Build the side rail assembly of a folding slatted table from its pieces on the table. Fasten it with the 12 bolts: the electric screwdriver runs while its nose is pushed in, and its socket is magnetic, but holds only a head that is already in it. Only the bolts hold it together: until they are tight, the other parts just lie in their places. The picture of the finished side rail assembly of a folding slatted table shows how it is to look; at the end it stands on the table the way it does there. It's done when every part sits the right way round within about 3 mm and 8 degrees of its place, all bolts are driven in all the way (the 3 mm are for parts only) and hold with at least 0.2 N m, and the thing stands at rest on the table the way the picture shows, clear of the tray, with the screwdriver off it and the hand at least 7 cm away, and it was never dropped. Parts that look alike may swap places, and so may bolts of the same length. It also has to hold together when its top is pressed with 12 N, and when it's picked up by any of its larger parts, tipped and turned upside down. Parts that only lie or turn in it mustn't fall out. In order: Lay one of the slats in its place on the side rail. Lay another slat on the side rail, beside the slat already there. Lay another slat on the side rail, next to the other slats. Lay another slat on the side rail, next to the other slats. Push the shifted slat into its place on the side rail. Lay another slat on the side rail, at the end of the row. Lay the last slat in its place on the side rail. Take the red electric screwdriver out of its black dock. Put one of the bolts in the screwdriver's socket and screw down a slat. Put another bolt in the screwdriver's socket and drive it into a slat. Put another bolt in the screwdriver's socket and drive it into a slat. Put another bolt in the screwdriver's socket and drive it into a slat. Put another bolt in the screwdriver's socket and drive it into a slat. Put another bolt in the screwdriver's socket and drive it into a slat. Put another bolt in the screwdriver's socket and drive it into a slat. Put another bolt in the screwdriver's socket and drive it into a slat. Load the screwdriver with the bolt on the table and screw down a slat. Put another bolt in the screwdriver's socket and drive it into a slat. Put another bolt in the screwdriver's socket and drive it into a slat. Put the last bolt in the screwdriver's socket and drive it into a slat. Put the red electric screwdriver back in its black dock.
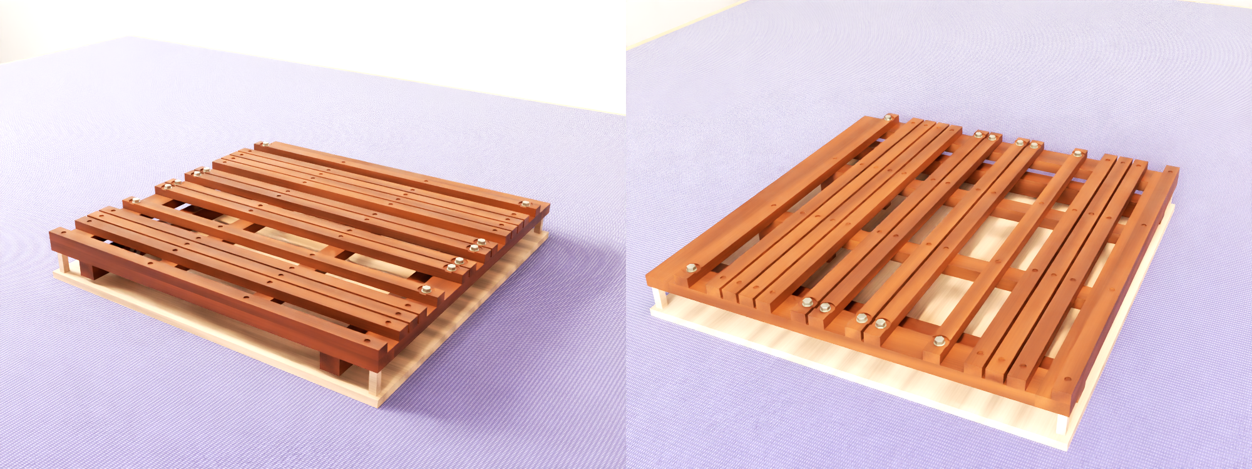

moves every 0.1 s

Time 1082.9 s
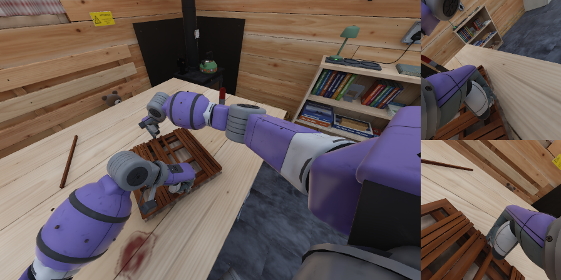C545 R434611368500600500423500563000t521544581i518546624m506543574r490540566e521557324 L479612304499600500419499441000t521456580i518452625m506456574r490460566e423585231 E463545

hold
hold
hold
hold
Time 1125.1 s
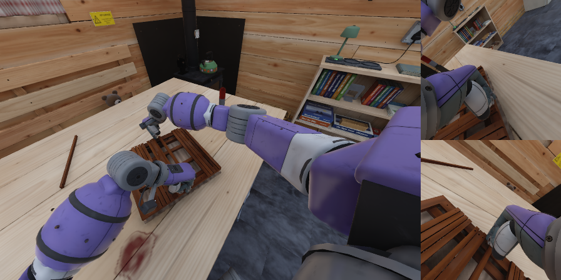C545 R434612368500600500423500563000t521544580i518546624m506543574r490540566e522558323 L479612304499600500419499441000t521456580i518452625m506456574r490460566e423585230 E463545

hold
hold
hold
hold
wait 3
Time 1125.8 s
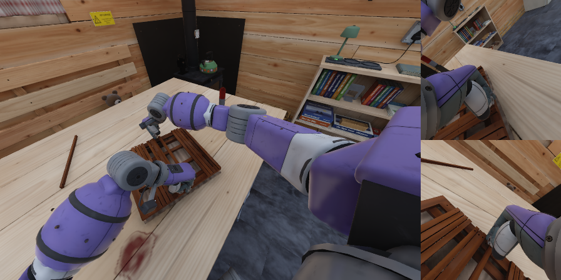C545 R434612368500600500423500563000t521544580i518546624m506543575r490540566e522558323 L479612303499600500419499441000t521456580i518452625m506456574r490460566e423585230 E463545

hold
hold
hold
hold
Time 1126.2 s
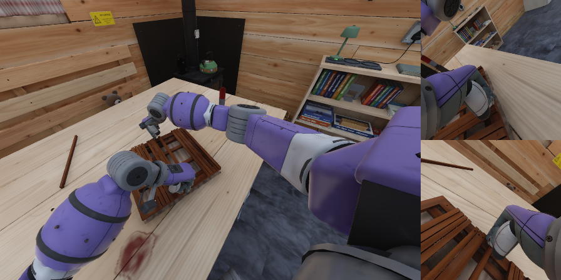C545 R434612368500600500423500563000t521544580i518547624m506543575r490540566e522558323 L479612303499600500419499441000t521456580i518452625m506456574r490460566e423585230 E463545

hold
hold
hold
hold
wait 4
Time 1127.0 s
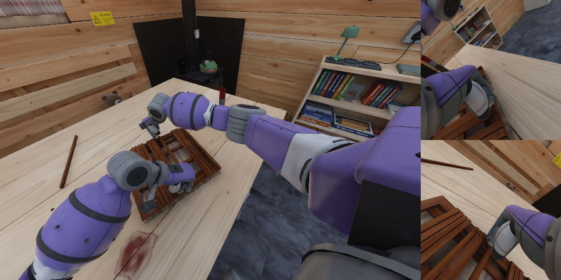C545 R434612368500600500423500563000t521544580i518547624m506543575r490540566e522558323 L479612303499600500419499441000t521456580i518452625m506456574r490460566e423585230 E463545

hold
hold
hold
hold
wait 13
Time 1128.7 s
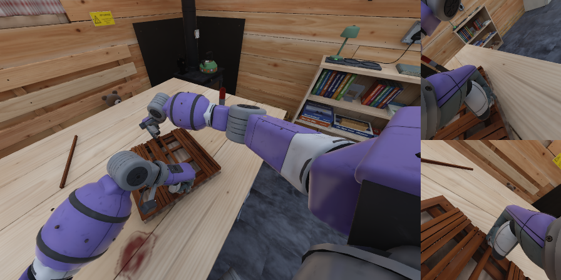C545 R434612368500600500423500563000t521544580i518547624m506544575r490540566e522558323 L479612303499600500419499441000t521456580i518452625m506456574r490460566e423585230 E463545

hold
hold
hold
hold
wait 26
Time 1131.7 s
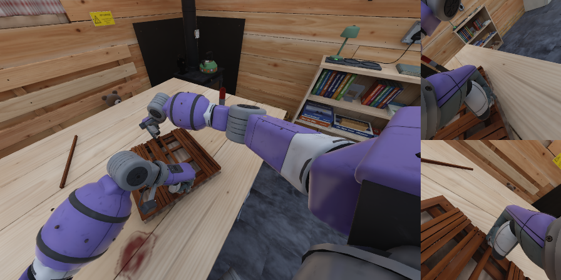C545 R434612368500600500423500563000t521544580i518547624m506544575r490540566e522558323 L479612303499600500419499441000t521456580i518452625m506456574r490460566e423585230 E463545

hold
hold
hold
hold
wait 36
